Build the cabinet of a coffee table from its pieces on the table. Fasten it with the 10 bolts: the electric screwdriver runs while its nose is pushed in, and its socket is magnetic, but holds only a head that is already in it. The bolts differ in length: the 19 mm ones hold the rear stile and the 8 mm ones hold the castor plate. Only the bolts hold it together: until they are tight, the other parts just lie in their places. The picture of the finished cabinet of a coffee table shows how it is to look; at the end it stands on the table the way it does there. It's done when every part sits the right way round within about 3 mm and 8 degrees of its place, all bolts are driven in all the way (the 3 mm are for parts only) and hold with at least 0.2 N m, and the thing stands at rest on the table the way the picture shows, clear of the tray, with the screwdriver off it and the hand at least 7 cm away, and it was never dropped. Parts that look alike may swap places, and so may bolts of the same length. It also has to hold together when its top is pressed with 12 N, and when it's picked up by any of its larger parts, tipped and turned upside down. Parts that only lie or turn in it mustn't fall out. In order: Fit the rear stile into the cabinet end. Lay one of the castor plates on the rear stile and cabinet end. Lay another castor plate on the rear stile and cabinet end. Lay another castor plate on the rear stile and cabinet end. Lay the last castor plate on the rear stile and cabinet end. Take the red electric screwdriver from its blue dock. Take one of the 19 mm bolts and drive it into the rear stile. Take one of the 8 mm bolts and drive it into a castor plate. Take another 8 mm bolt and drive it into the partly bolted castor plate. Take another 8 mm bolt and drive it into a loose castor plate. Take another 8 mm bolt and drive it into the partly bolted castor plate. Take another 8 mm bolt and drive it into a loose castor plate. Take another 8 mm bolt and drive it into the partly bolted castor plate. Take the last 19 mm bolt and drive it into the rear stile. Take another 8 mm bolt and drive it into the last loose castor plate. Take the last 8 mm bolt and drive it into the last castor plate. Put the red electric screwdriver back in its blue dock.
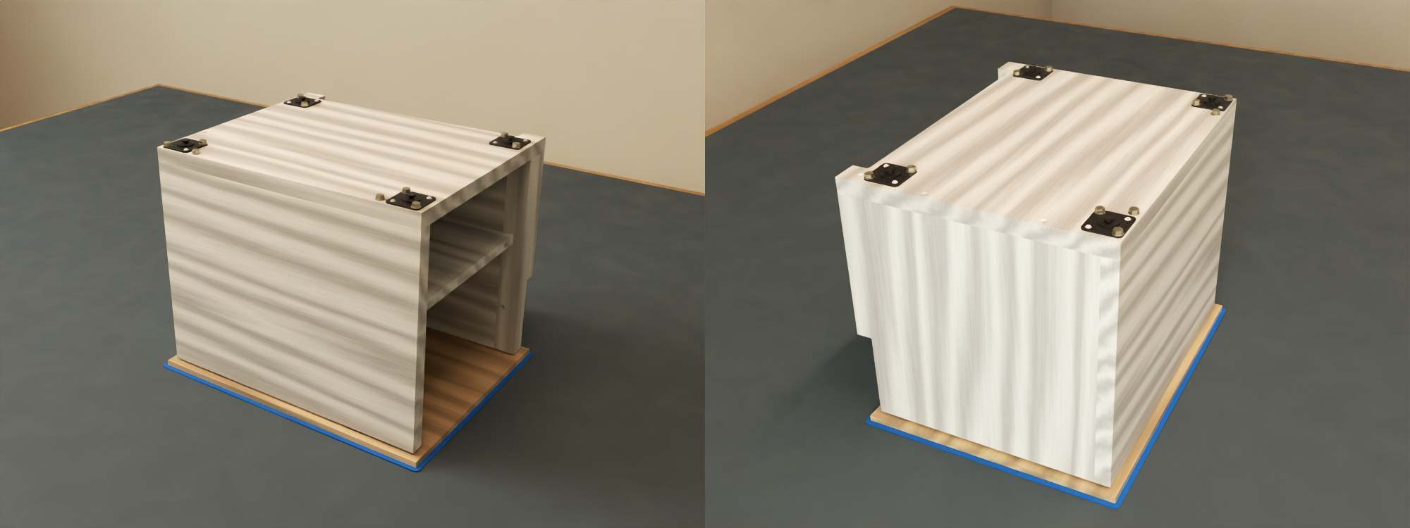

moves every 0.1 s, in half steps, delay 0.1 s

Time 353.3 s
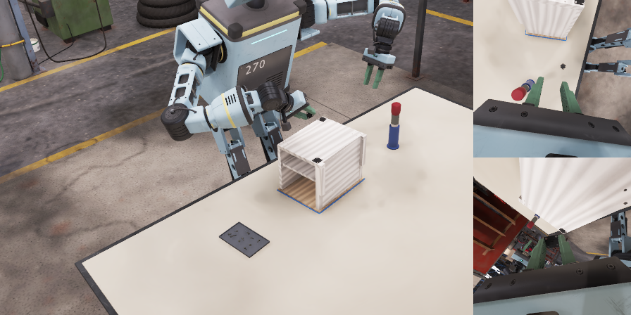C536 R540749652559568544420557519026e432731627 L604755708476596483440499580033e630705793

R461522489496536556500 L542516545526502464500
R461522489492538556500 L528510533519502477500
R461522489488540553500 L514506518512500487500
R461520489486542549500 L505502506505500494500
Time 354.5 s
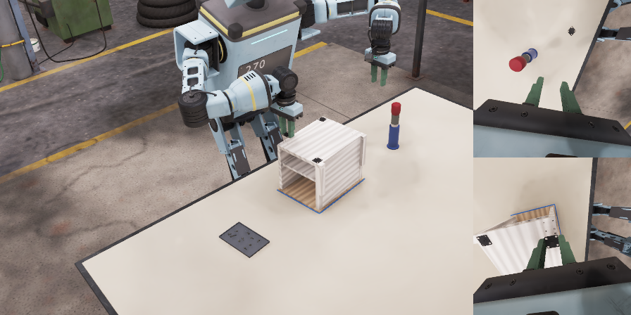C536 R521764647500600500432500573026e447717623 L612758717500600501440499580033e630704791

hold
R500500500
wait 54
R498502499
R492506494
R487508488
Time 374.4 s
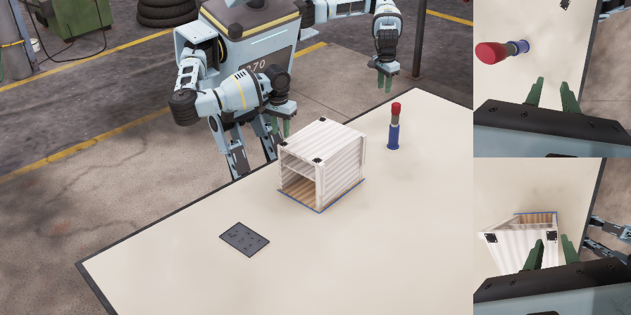C536 R514759641500600500412500548035e439715623 L623776731499600501464499593033e627709807

R477500488500434500500e473492503 L541562549500528500500
R479500488500432500500 L536558546500528500500
R479498488499432502500 L532552541498524499500
R478500486499432502500 L525540533500518500500
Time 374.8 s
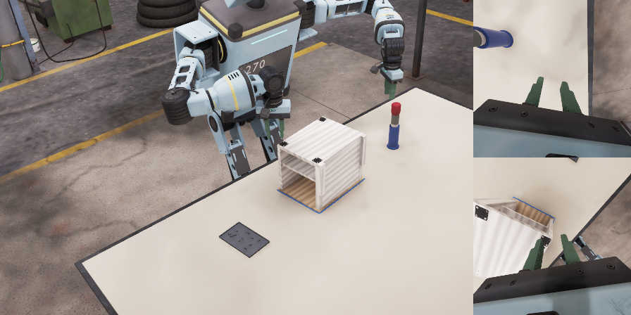C536 R509759638500600500400500499035e433713623 L631789742499600500484499599033e624711814

R479500485500432500500 L515526523500512500500
R479500485502432501500 L506514512
R478500486500432500500 L502504504501502498500
R478500486500432500500e474492506
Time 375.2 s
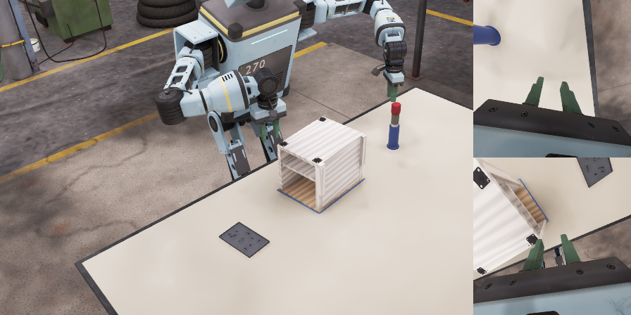C536 R504759634500600500414500449035e428714625 L633793745500600501490499599033e623712816

R478500486500432500500
R478500486500432500500 L500500500
R479500488500432500500
R478500486500434500500
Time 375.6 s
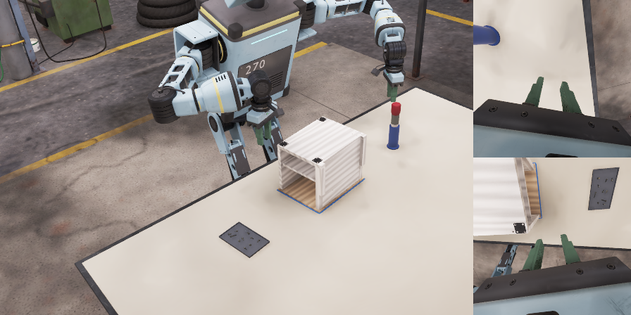C536 R499759631500600500452500413035e422713626 L633793745500600501490499599033e623712816

R478500486500432500500
R478500486500432500500
R479498488500432500500
R479498488500432500500e480492508
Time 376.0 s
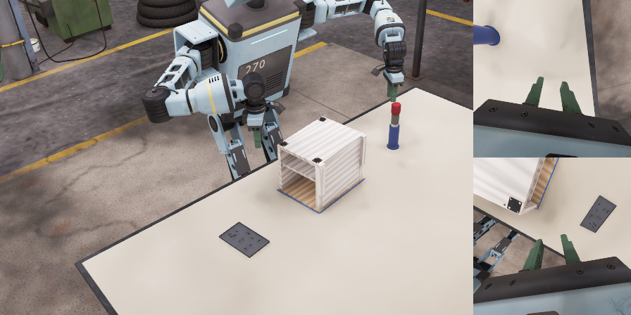C536 R494759628500600500502500400035e417713627 L633793745500600501490499599033e623712816

R479498488500432500500
R479498488500436500500
R483500490500444500500
R487500491500458500500
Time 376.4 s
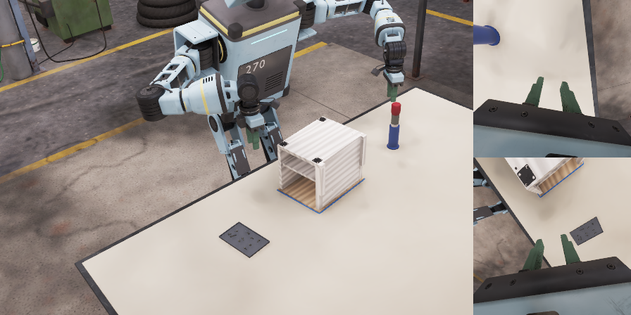C536 R490758626500600500544500410035e414712629 L633793745500600501490499599033e623712816

R492498494500472500500
R495498496500484500500
hold
hold
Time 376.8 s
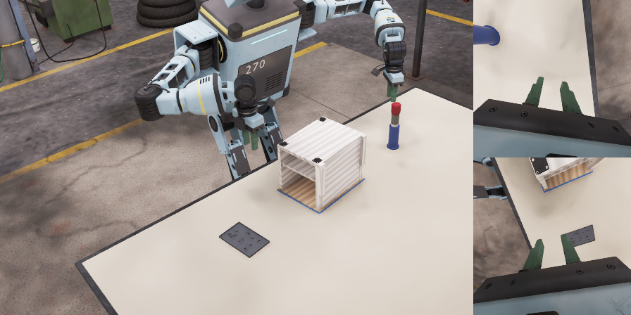C536 R488758625500600500560499420035e412711630 L633793745500600501490499599033e623712816

R500500500500500500500
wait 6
B500498500
B500495500
B500490500
B500485500
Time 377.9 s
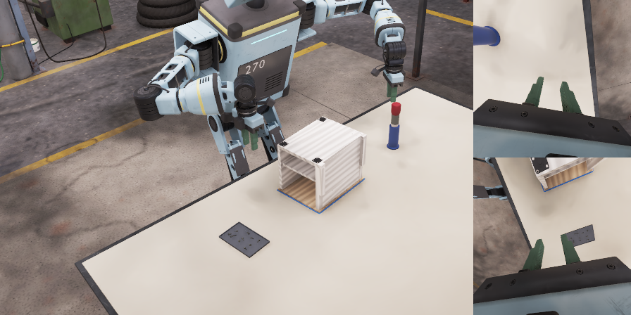C536 R488758624500600500560499420035e411711629 L633793745500600501490499599033e622712815

B500481500
B500477500
B500473500
B500470500
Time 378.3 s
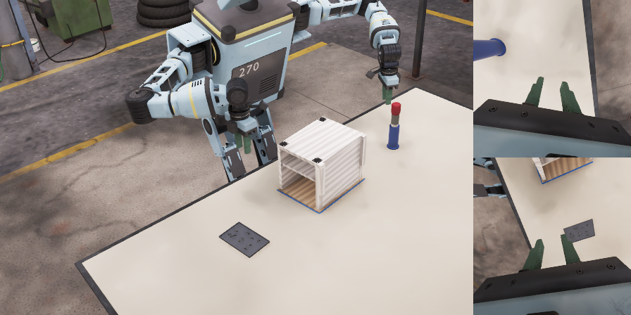C536 R480758618500600500560499420035e402711622 L625793739500600501490499599033e613712808

B500467500
B500466500
B500465500
B500464500
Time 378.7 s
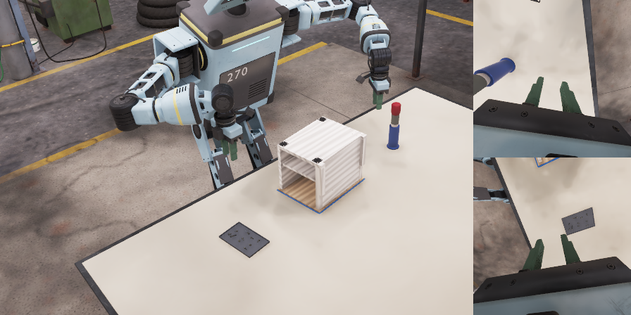C536 R470758611500600500560499420035e393711616 L615793731500600501490499599033e604712802

B500463500
B501464500
B501466500
B500468500
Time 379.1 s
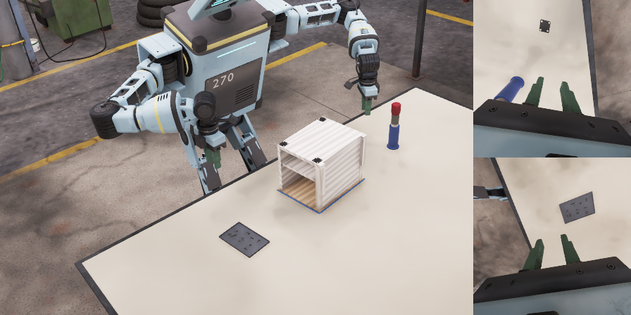C536 R455758600501600500560499420035e377711604 L600793720500600501490499599033e588712790

B500470500
B500472500
B500476500
B500480500
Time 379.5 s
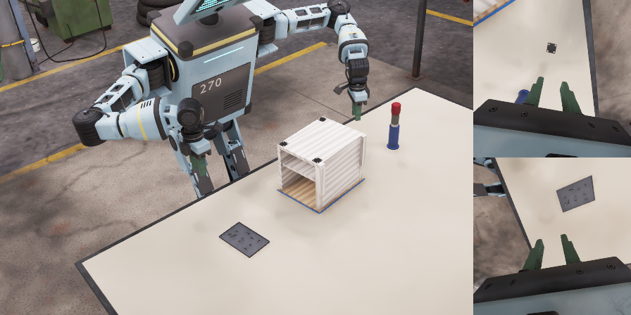C536 R446758593501600500560499420035e369711598 L591793713500600501490499599033e580712784

B500484500
B500489500
B500494500
R502500501
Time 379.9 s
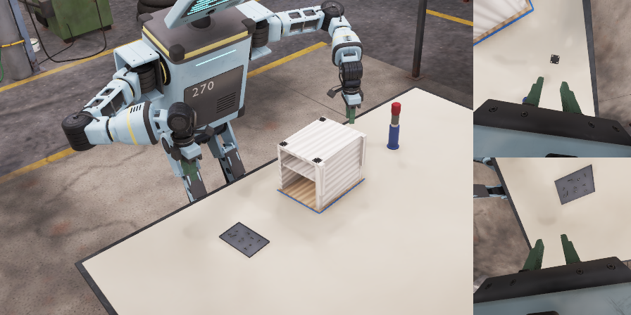C536 R440758588501600500560499420035e363711593 L585793709500600501490499599033e574712779

hold
hold
hold
hold
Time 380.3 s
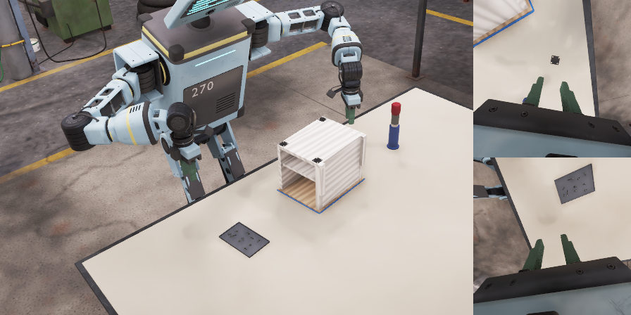C536 R440758588500600500560499420035e363712593 L585793709500600501490499599033e574712779

hold
hold
hold
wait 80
L500508500
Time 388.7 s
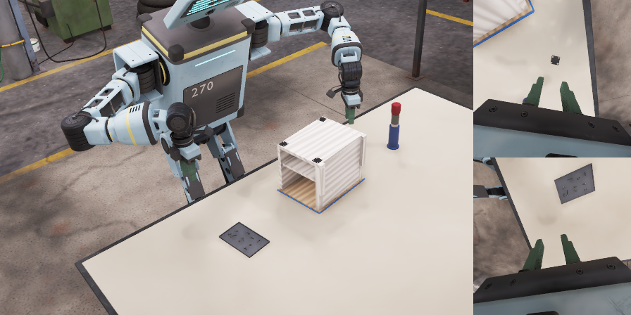C536 R440758588500600500560499420035e363712593 L585793709500600501490499599033e574712779

L499520502
L500542503
L500566503
L498580503
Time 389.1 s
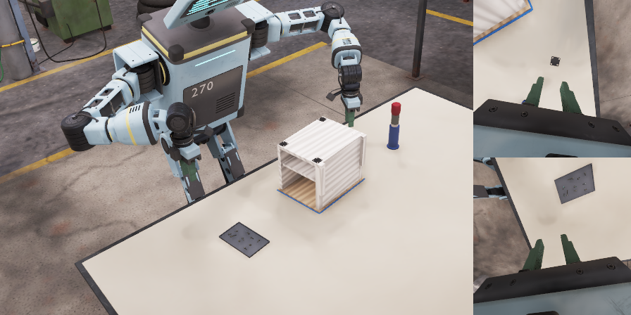C536 R440758588500600500560499420035e363712593 L585800709500600501489499599033e575714777

L500582503
L500564503
L500540503
L500520503
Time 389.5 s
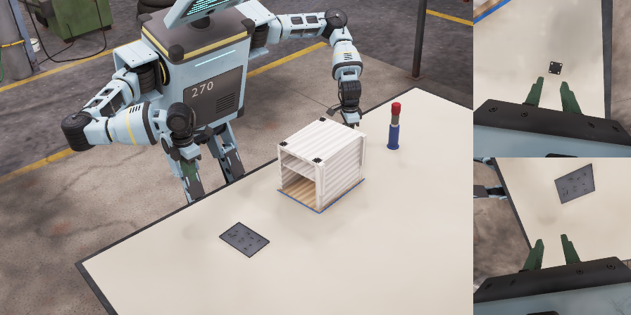C536 R440758588500600500560499420035e363712593 L585815710500600501490499599033e576718772

hold
hold
hold
hold
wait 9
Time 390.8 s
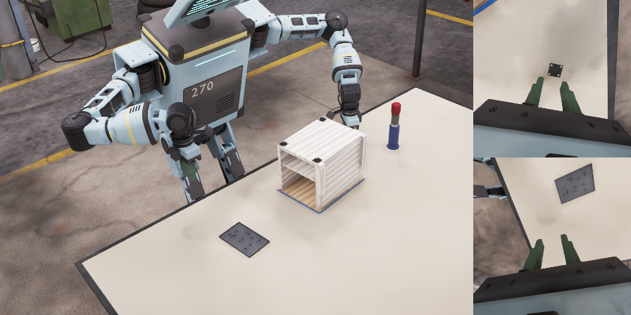C536 R440758588500600500560499420035e363712593 L585817710500600501489499599033e576719772

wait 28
L498500499
L490504497
L481508499500498500500
L477508498
L480508498
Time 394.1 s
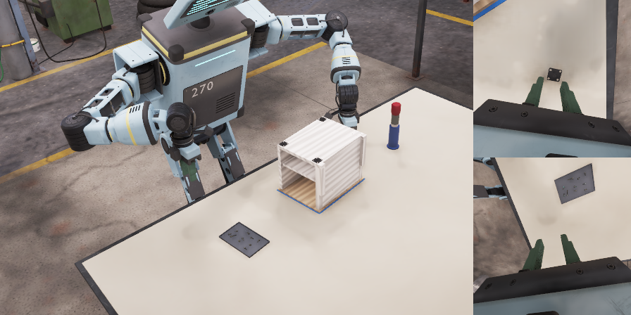C536 R440758588500600500560499420035e363712593 L582818710500600501489499599033e576719772

L487508498
L493508500
L497508500
L500508500
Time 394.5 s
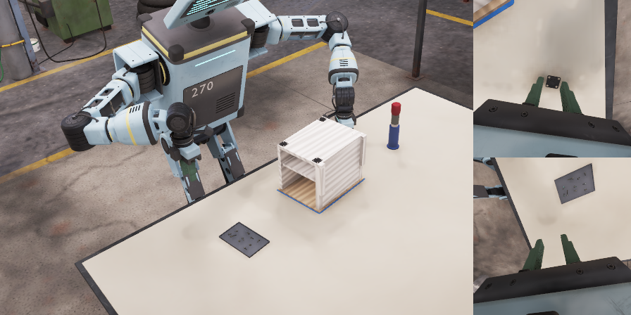C536 R440758588500600500560499420035e363712593 L579820709500600501489499599033e576720771

L500506500
L500504500
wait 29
L502502501500500500493
hold
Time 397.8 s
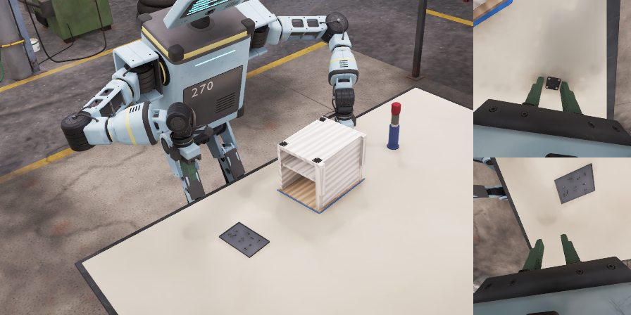C536 R440758588500600500560499420035e363712593 L579821709500600501489499599033e576721770

hold
hold
L500502500500500500495
hold
